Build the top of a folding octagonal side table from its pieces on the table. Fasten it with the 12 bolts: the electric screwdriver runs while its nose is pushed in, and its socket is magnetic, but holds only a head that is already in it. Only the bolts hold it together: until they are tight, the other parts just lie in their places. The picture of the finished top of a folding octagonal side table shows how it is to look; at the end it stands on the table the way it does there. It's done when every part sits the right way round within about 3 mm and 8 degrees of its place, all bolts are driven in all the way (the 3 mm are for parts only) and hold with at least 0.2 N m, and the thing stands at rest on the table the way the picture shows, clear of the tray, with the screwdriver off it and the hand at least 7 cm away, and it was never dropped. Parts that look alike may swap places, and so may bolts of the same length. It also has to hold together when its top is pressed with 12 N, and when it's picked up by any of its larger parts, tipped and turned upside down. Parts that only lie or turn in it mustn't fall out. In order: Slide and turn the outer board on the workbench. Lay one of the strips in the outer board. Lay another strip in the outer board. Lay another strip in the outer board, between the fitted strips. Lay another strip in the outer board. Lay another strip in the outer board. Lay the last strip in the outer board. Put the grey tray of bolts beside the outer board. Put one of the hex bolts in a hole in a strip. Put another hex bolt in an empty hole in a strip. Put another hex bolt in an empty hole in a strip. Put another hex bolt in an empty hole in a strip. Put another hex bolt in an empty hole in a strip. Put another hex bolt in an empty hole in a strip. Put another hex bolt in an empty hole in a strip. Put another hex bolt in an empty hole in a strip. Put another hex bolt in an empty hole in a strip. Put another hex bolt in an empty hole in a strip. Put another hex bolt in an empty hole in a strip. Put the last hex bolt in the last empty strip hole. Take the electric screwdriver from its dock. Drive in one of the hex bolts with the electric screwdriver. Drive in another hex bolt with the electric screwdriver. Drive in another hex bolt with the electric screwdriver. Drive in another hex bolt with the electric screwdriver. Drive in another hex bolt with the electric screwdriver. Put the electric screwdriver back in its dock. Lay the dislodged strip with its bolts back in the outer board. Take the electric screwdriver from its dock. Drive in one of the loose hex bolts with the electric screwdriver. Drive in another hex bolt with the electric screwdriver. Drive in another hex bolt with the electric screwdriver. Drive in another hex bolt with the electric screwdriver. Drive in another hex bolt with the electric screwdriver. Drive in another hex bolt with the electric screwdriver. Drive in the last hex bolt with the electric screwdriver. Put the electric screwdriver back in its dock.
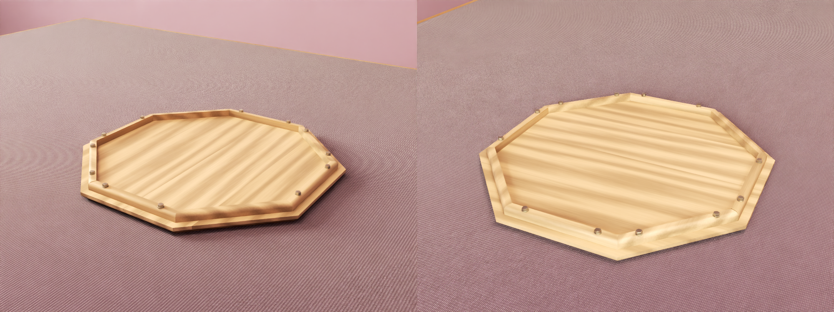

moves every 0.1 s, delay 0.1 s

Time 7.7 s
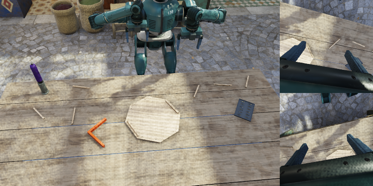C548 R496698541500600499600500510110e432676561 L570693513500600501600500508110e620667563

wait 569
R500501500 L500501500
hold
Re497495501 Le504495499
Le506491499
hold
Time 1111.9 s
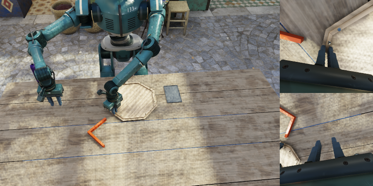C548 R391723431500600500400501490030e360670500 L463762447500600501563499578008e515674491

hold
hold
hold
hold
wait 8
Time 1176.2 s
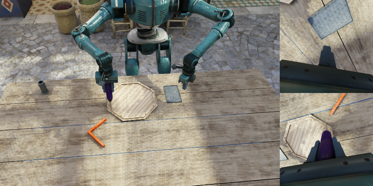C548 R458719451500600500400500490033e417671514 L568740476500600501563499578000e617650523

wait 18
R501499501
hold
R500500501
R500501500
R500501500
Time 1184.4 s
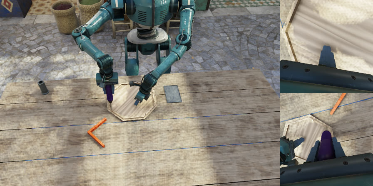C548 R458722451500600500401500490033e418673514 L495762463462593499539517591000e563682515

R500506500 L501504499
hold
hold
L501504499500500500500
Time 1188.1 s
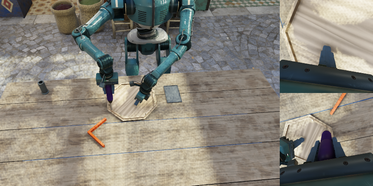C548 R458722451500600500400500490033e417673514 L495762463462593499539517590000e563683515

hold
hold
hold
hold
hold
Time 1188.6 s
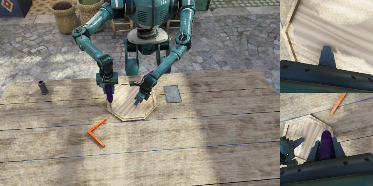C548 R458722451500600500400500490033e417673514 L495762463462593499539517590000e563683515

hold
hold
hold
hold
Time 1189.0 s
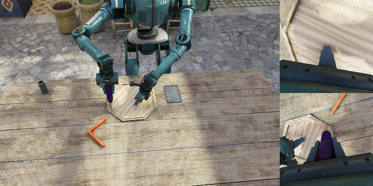C548 R458722451500600500400500490033e417673514 L495762463462593499539517590000e563683515

hold
hold
hold
hold
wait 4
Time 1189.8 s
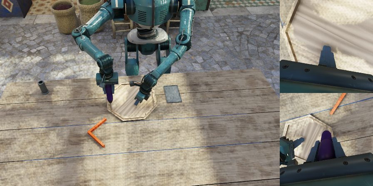C548 R458722451500600500400500490033e417673514 L495762463462593499539517590000e563683515

hold
hold
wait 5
R500504500
R500499500
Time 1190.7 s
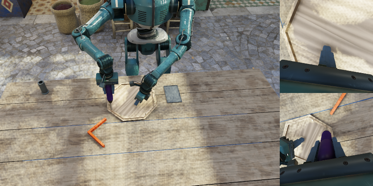C548 R458722451500600500400500490033e417673514 L495762463462593499539517590000e563683515

R501492500
R502483499
R508475495
R519480486
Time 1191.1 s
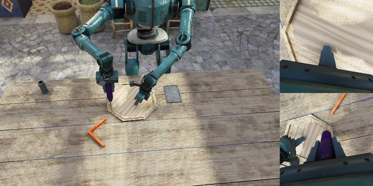C548 R461715450500600500400500490033e418670513 L495762463462593500539516591000e563682515

R528491478
R531496474
R526496477
R518497484
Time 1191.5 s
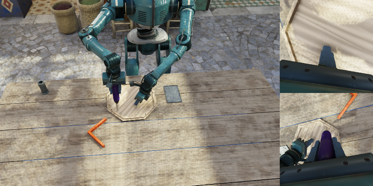C548 R471713441500600501401500490033e433668506 L495762463462593500539516591000e563682515

R509498490
hold
R500499498
hold
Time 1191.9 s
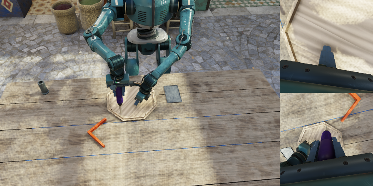C548 R474713439500600500400500490033e436667504 L495762463462593500539516591000e563682515

hold
hold
hold
hold
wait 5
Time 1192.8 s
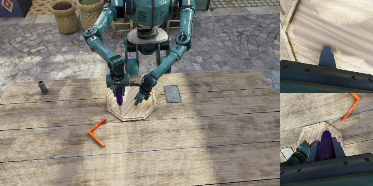C548 R474713439500600500400500490033e436667504 L495762463462593500539516591000e563682515

hold
hold
hold
hold
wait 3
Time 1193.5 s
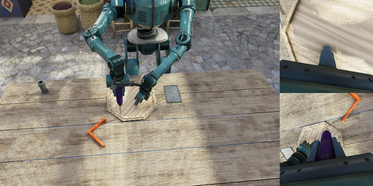C548 R474713439500600500400500490033e436667504 L495762463462593500539516591000e563682515

hold
hold
hold
hold
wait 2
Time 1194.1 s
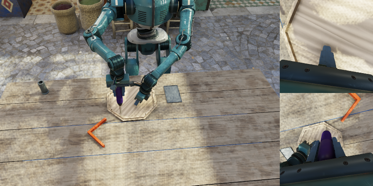C548 R474713439500600500400500490033e436667504 L495762463462593500539516591000e563682515

hold
hold
hold
hold
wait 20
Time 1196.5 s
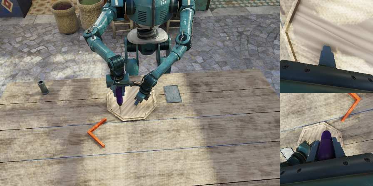C548 R474713439500600500400500490033e436667504 L495762463462593500539516591000e563682515

R500501500
R500504500
R500507500
R500510501
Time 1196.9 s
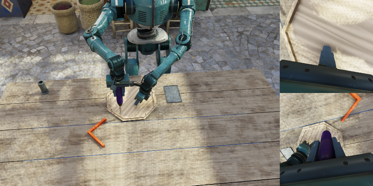C548 R474714439500600500400500490033e436668504 L495762463462593500539516591000e563682515

R500510501
R499509500
R499505499
hold
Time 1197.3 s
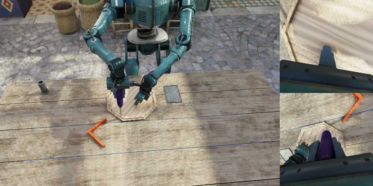C548 R473718439500600500400500490033e436670505 L495762463462593500539516591000e563682515

hold
hold
hold
hold
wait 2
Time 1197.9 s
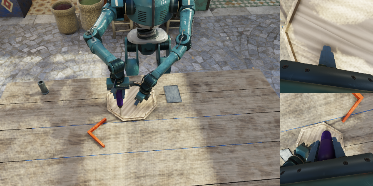C548 R473718439500600500400500490033e436670505 L495762463462593500539516591000e563682515

hold
hold
hold
hold
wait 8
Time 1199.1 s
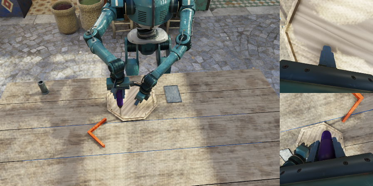C548 R473718439500600500400500490033e436670505 L495762463462593500539516591000e563682515

hold
hold
hold
hold
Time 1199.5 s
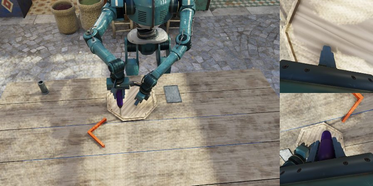C548 R473718439500600500400500490033e436670505 L495762463462593500539516591000e563682515

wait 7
R500500499
hold
R500501499
R500502500
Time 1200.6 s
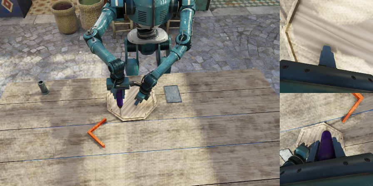C548 R473719439500600500400500490033e436670505 L495762463462593500539516591000e563682515

R499503500
R499504500
hold
R500505499
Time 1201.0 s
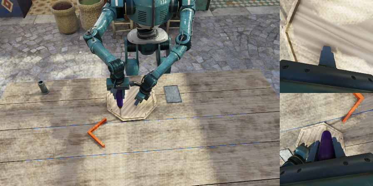C548 R473719439500600500400500490033e436670505 L495762463462593499539517591000e563682515

R500505499
hold
R500505499
hold
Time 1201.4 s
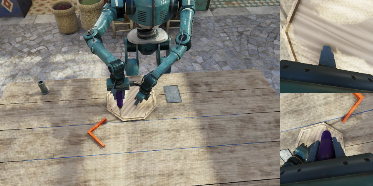C548 R473720439500600500400500490033e436670505 L495762463462593499539517590000e563682515

R499504500
hold
hold
R500504500
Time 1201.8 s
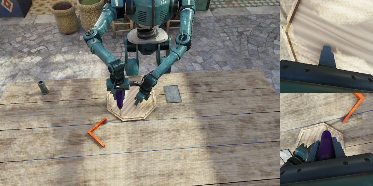C548 R473720439500600500400500490033e436670505 L495762463462593499539517590000e563682515

hold
hold
hold
R499504499
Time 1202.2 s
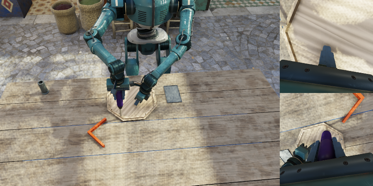C548 R473720439500600500400500490033e436671505 L495762463462593499539517590000e563682515

hold
hold
hold
hold
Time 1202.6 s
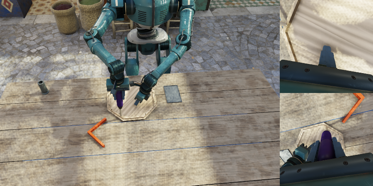C548 R473720439500600500401500490033e436671505 L495762463462593499539517590000e563682515

hold
hold
hold
hold
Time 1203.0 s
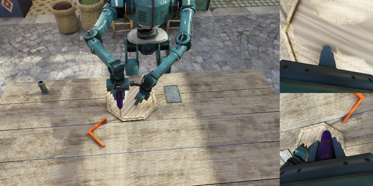C548 R473720439500600500401500490033e436671505 L495762463462593499539517590000e563682515

hold
hold
hold
hold
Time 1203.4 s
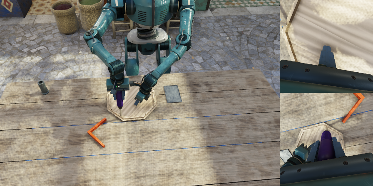C548 R473720439500600500401500490033e436671505 L495762463462593499539517590000e563682515

hold
hold
hold
hold
